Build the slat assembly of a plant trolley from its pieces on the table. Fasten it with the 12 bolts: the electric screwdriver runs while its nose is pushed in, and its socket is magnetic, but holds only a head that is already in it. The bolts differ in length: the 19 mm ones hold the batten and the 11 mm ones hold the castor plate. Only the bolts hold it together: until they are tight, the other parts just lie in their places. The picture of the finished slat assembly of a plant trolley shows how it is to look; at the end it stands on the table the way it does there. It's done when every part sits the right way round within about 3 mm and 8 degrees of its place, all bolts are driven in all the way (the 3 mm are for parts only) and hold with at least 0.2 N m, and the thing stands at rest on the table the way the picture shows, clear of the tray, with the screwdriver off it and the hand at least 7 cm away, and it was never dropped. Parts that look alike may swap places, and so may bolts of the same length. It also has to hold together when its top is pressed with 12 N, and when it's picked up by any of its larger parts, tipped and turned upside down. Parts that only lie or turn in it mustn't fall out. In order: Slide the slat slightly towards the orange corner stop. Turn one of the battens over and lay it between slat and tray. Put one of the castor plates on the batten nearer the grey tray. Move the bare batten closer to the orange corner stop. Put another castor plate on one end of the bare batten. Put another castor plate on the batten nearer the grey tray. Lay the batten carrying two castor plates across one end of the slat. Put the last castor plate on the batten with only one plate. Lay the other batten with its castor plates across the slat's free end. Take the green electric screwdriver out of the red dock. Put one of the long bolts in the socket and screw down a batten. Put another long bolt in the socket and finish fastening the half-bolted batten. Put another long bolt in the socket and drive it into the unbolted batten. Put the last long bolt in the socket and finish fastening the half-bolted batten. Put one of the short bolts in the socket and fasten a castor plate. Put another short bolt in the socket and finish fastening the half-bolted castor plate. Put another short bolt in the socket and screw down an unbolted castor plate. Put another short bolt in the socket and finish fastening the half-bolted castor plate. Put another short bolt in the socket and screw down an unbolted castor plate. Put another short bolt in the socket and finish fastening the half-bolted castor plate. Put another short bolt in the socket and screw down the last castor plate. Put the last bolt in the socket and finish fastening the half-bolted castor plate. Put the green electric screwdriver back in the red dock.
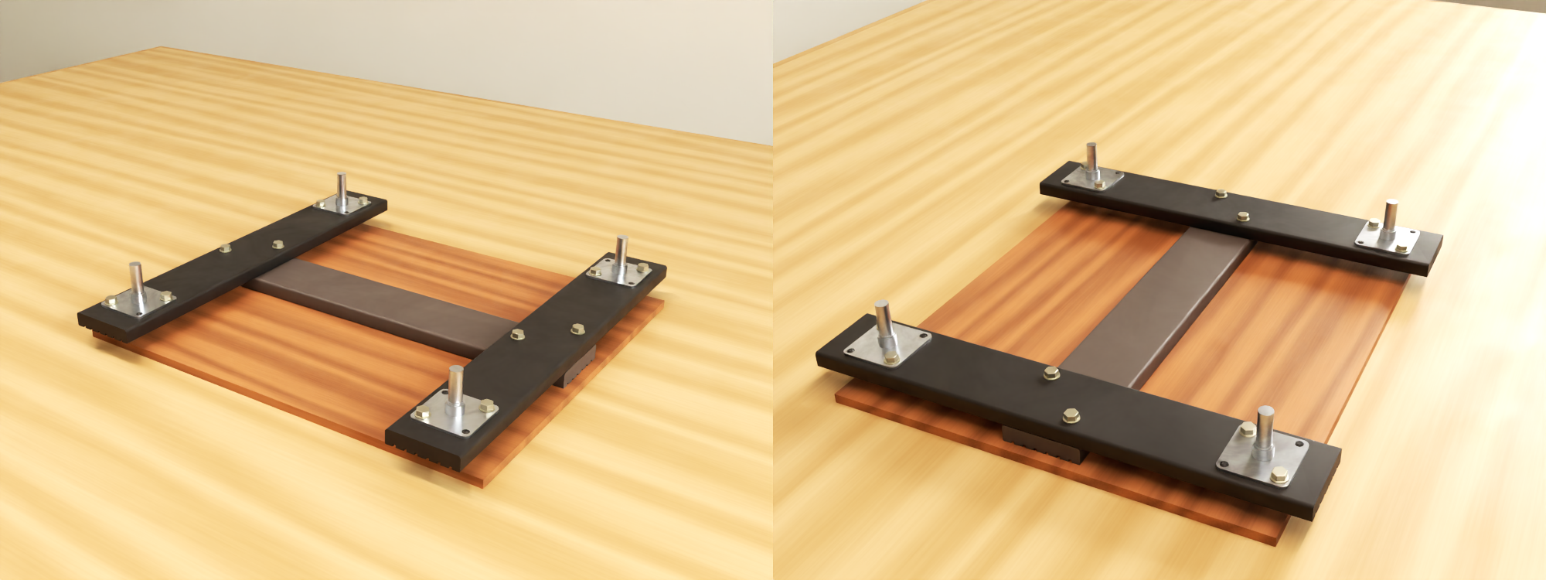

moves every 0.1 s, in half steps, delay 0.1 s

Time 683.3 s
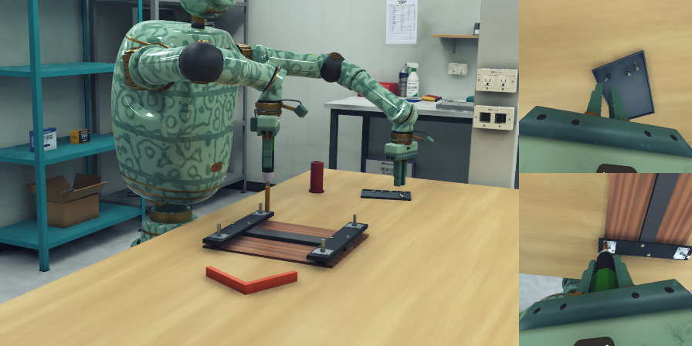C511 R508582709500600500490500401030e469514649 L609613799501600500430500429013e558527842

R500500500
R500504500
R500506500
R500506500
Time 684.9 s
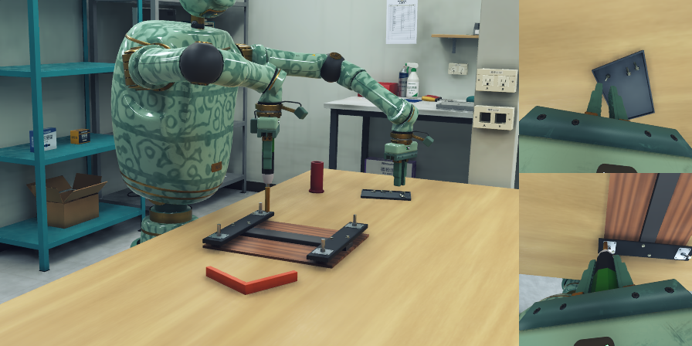C511 R508583709500600500490500401030e470515649 L609613799501600500430500429013e558527842

hold
R500506500
hold
hold
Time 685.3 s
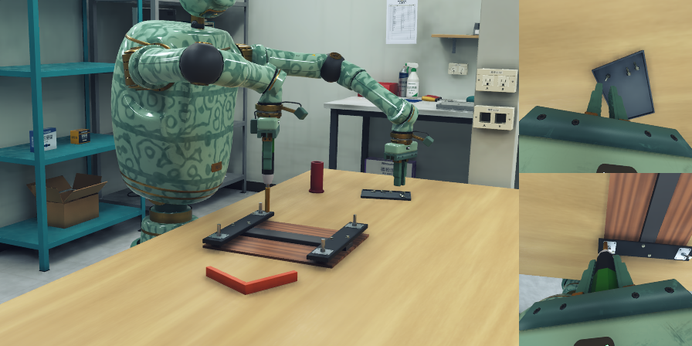C511 R508583709500600500490500401030e470515649 L609613799501600500430500429013e558527842

hold
R500506500
hold
hold
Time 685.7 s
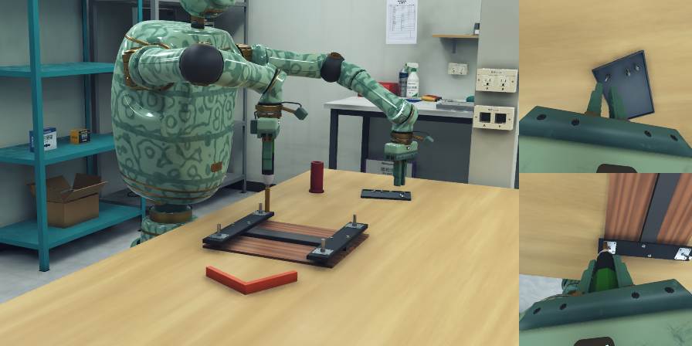C511 R508584709500600500490500401030e470515649 L609613799501600500430500429013e558527842

R500506500
hold
hold
hold
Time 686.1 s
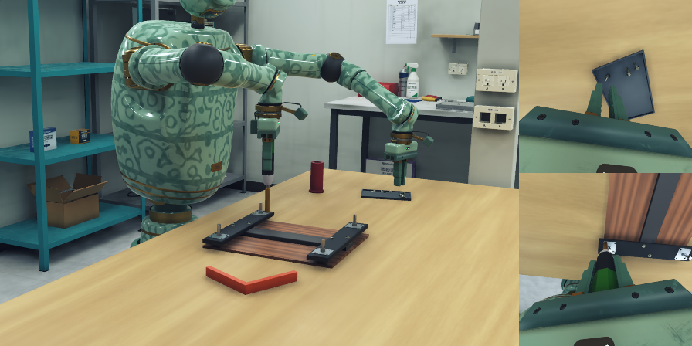C511 R508584709500600500490500401030e470516649 L609613799501600500430500429013e558527842

R500506500
hold
hold
hold
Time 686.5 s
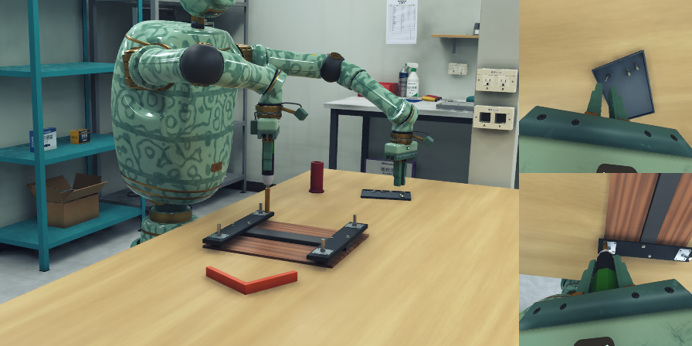C511 R508584709500600500490500400030e470516649 L609613799501600500430500429013e558527842

R500506500
hold
hold
hold
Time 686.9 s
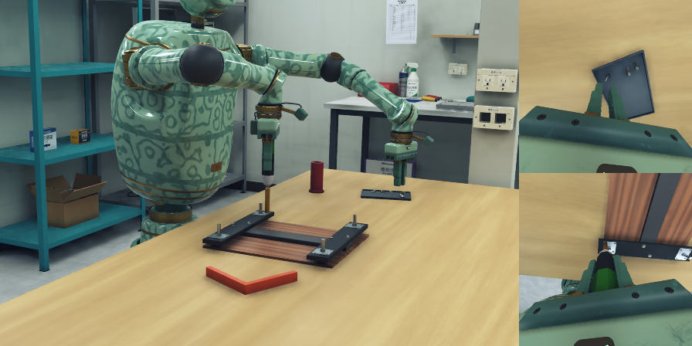C511 R508584709500600500490500401030e470516649 L609613799501600500430500429013e558527842

hold
hold
Re507438515
hold
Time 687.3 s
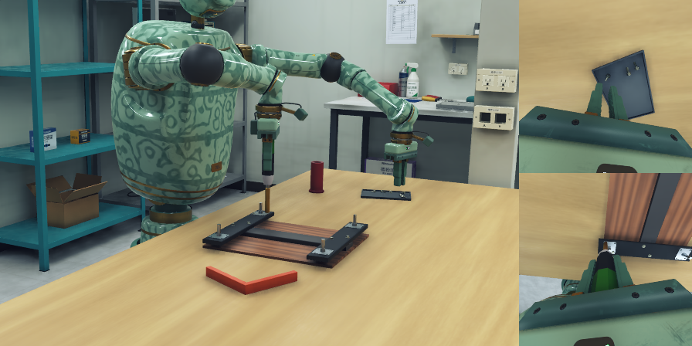C511 R508584709500600500490500401029e470516649 L609613799501600500430500429013e558527842

hold
R497502499
R496496498
R497488499
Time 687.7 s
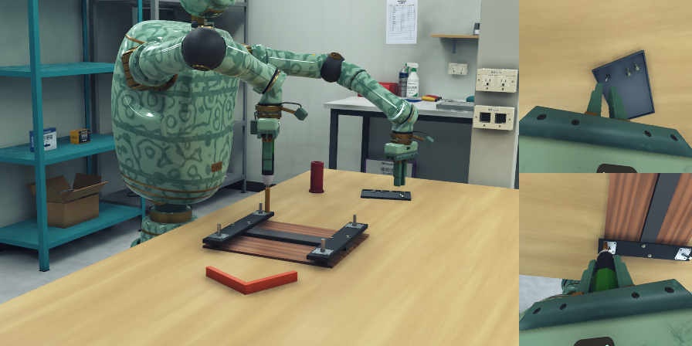C511 R508584709500600500490500401030e471507651 L609613799501600500430500429013e558527842

R497484499
R500484500
hold
hold
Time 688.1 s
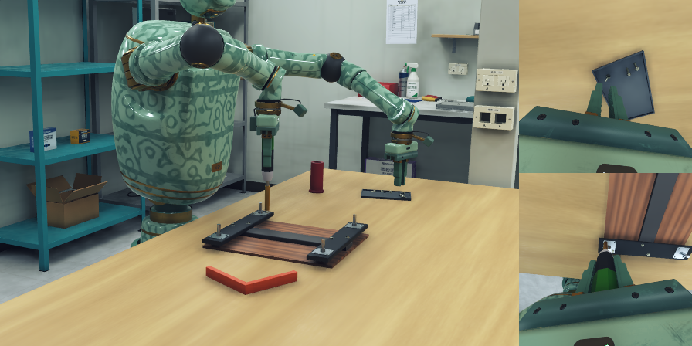C511 R507581709501600500490500401030e470506650 L609613799501600500430500429013e558526842

hold
hold
hold
R498496501
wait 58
L501500497500498500500
L504502495500496500500
L505504492500494500500
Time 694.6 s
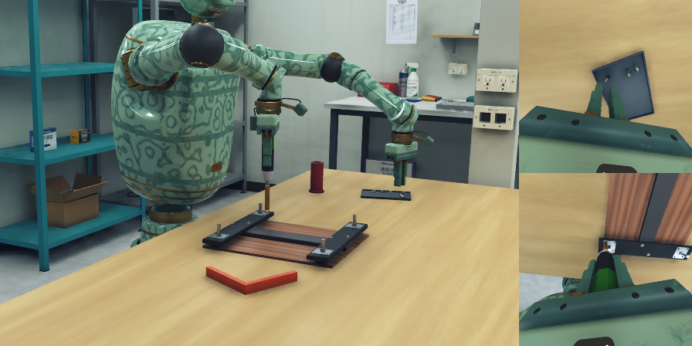C511 R507581709501600500490500401030e470505651 L609613799501600500430500429013e559527841

L505504492500494500500
L506502491500494500500
L507502493500494500500
L505504492
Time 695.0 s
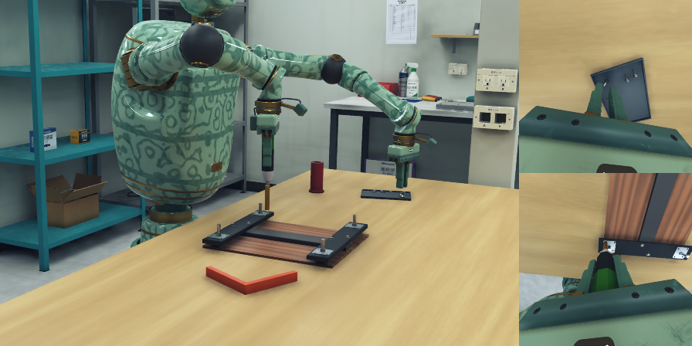C511 R507581709501600500490500401030e470505651 L611614798500600500433500426013e559528839

L502506496500498500500
L500508500
L501508502
L500510500
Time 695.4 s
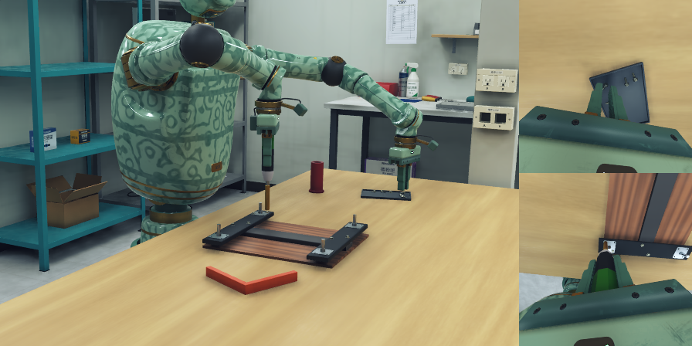C511 R507581709501600500490500401030e470505651 L611616797500600500435500424013e559529837

L500510500
L498508501
L498506501
L498506501
